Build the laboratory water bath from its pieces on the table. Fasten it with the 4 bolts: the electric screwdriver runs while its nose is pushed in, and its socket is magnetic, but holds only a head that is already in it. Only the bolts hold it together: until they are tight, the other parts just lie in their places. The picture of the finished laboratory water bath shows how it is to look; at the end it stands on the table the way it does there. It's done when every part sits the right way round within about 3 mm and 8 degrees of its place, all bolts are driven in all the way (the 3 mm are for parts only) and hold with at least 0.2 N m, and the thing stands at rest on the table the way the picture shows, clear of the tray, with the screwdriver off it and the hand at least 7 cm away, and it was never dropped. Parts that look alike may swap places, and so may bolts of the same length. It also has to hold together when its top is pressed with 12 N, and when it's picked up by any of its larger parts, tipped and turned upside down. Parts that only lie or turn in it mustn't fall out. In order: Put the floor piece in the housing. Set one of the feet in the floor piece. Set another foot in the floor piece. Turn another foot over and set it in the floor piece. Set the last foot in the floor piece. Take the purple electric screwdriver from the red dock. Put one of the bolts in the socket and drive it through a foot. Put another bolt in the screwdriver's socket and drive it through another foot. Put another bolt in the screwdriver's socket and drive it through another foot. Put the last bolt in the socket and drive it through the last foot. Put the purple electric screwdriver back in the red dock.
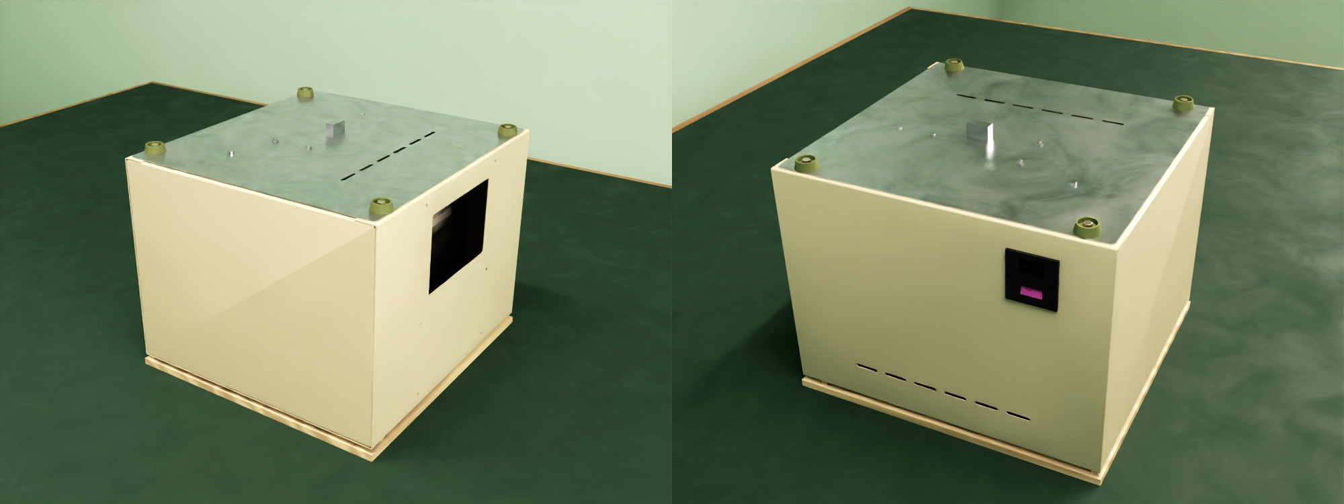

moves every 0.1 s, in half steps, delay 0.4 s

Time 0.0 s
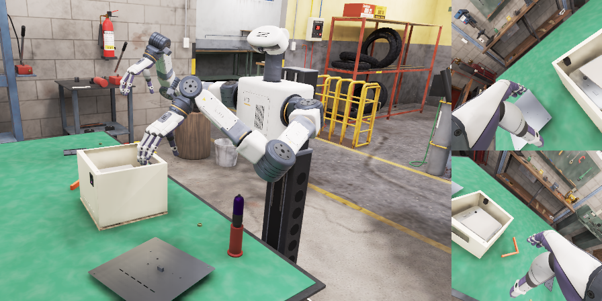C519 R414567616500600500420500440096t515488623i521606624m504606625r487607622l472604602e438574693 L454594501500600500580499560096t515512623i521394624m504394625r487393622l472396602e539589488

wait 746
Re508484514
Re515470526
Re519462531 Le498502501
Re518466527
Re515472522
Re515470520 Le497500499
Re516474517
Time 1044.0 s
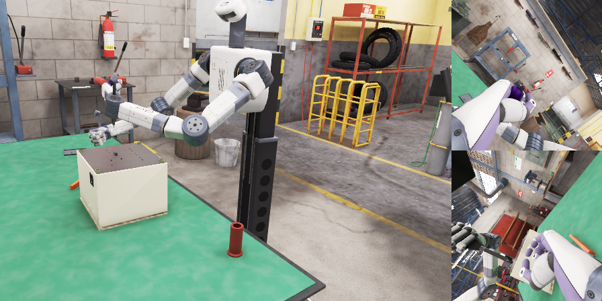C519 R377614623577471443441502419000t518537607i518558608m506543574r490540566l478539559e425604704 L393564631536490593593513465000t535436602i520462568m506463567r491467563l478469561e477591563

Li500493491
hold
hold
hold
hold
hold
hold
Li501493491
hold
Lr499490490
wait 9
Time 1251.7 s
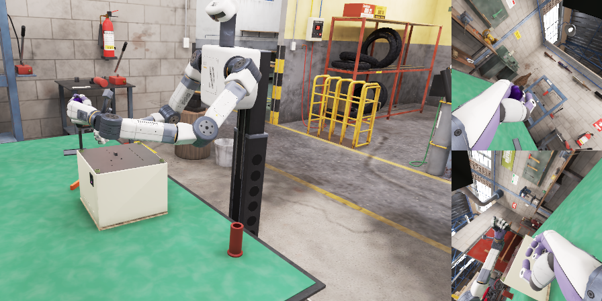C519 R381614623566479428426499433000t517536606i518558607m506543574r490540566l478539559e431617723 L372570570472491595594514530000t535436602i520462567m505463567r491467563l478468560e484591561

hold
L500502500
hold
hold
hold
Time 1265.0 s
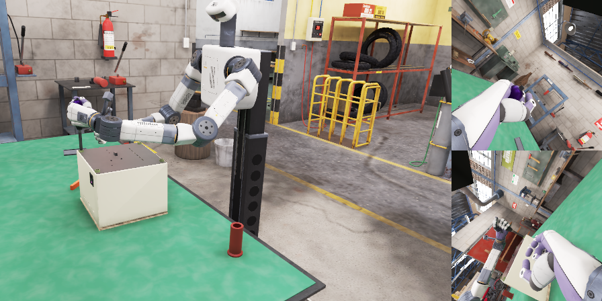C519 R381614623566479428426499433000t517536606i518558607m506543574r490540566l478539559e431617723 L372572570472492596594515529000t535436602i520462567m506463567r491467563l478469560e483591562

L499510498
hold
hold
Ll499490487
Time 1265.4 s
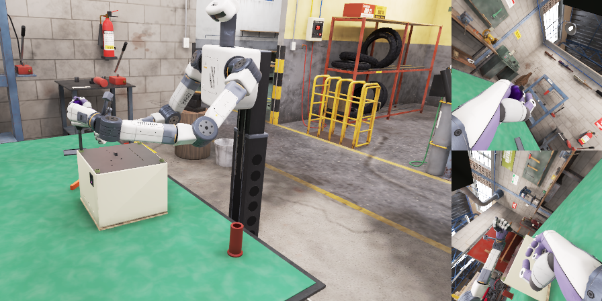C519 R381614623566479428426499433000t517536606i518558607m506543574r490540566l478539559e431617723 L372572570472492596594515529000t535436602i520462567m505463567r491467563l478469560e483592562

hold
L499512498
hold
hold
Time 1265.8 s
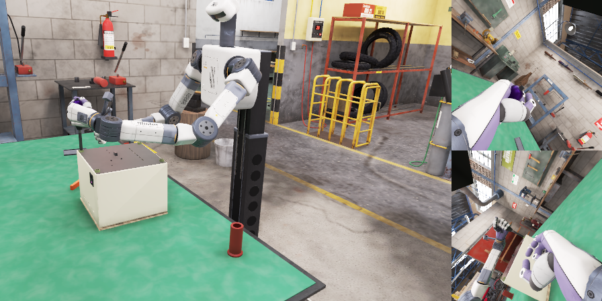C519 R381614623566479428426499433000t517536606i518558607m506543574r490540566l478539559e431617723 L372572570472492596594515529000t535436602i520462567m505463567r491467563l478469560e483592562

hold
Lm500491492
Li500494491
hold
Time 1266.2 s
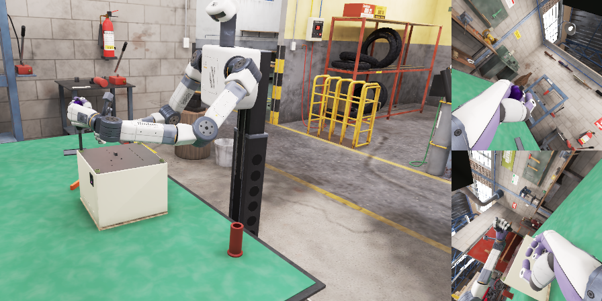C519 R381614623566479428426499433000t517536606i518558607m506543574r490540566l478539559e431617723 L372573570472492596594515529000t535436602i520462567m505463567r491467563l478469560e483592562

L499512498
hold
hold
hold
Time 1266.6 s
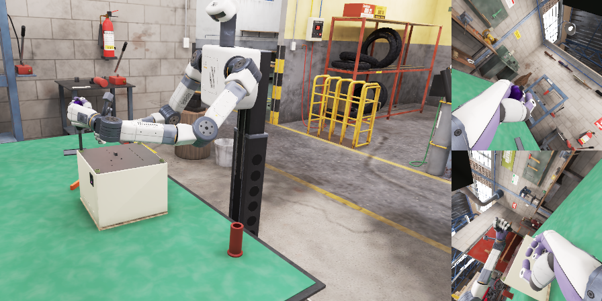C519 R381614623566479428426499433000t517536606i518558607m506543574r490540566l478539559e431617723 L372573570472492596594515529000t535436602i520462567m505463567r491467563l478469560e483592562

hold
hold
hold
hold
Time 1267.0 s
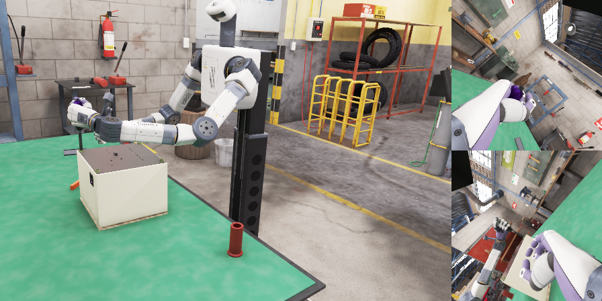C519 R381614623566479428426499433000t517536606i518558607m506543574r490540566l478539559e431617723 L372573570472492596594515529000t535436602i520462567m505463567r491467563l478469560e483592562

L497510499
hold
hold
L499512498
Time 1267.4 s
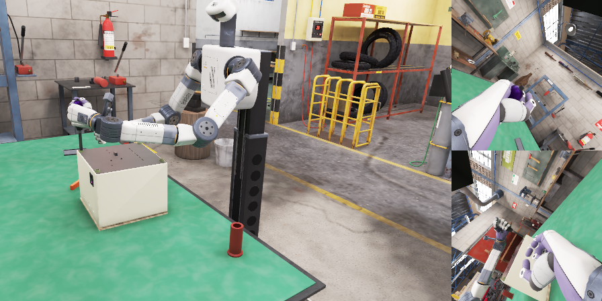C519 R381614623566479428426499433000t517536606i518558607m506543574r490540566l478539559e431617723 L372573570471492595594515530000t535436602i520462567m505463567r491467563l478469560e484592562

hold
hold
hold
hold
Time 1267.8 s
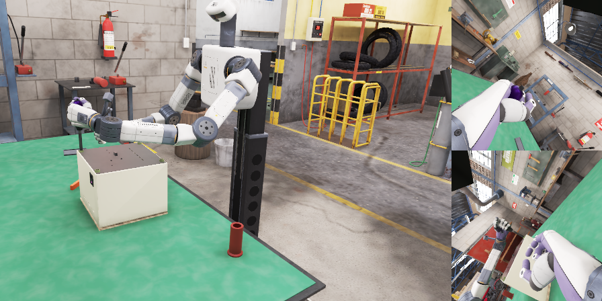C519 R381614623566479428426499433000t517536606i518558607m506543574r490540566l478539559e431617723 L372573570471492595594515530000t535436602i520462567m505463567r491467563l478469560e483592562

L497510499
L499504498
L499498498
L497492499
L497488499l500490487
L499476498i501494491
L502464499r499490491
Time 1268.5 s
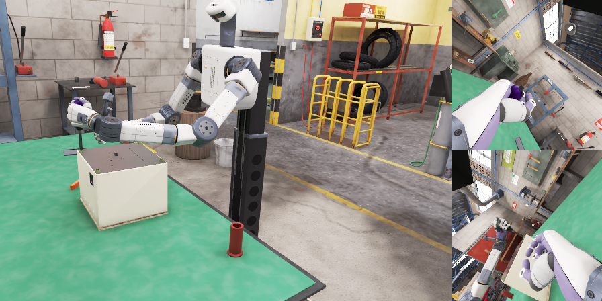C519 R381614623566479428426499433000t517536606i518558607m506543574r490540566l478539559e431617723 L372573570472492596594515529000t535436602i520462567m505463567r491467563l478469560e483592562

L503458501
L501456502
L500456500e502480484
L500462500l499490487
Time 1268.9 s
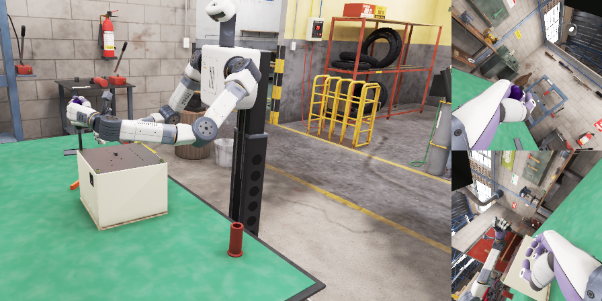C519 R381614623566479428426499433000t517536606i518558607m506543574r490540566l478539559e431617723 L371570570471491595594514530000t535436602i520462567m505463567r491467563l478469560e483591561

L502474499
hold
hold
hold
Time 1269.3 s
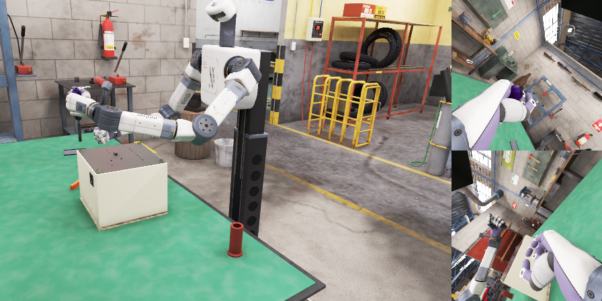C519 R381614623566479428426499433000t517536606i518558607m506543574r490540566l478539559e431617723 L372561570472491595594514530000t535436602i520462567m505463567r491467562l478469560e483588559

hold
hold
hold
hold
hold
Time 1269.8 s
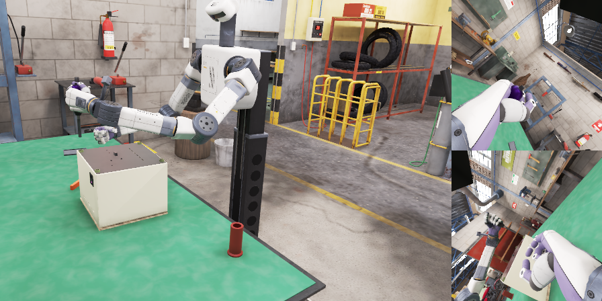C519 R381614623566479428426499433000t517536606i518558607m506543574r490540566l478539559e431617723 L372559570472491595594514530000t535436602i520462567m505463567r491467562l478469560e483587558

hold
hold
hold
hold
hold
hold
hold
Li500494492
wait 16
Ll500490488
hold
hold
hold
hold
hold
hold
Li501494491
Ll499490488
hold
hold
hold
hold
Lr498490492
hold
hold
hold
hold
hold
hold
hold
Lr499490491
hold
hold
hold
hold
hold
hold
hold
hold
hold
hold
hold
Li500494492
hold
hold
hold
hold
Ll499490487
hold
Lr499490491
hold
Ll500490487
hold
hold
hold
hold
Li501494491
hold
hold
hold
hold
hold
hold
hold
hold
hold
hold
hold
hold
Ll499490488
Li500494491
hold
hold
hold
hold
hold
hold
hold
hold
hold
hold
Lr499489492
hold
hold
hold
hold
Lr499490491
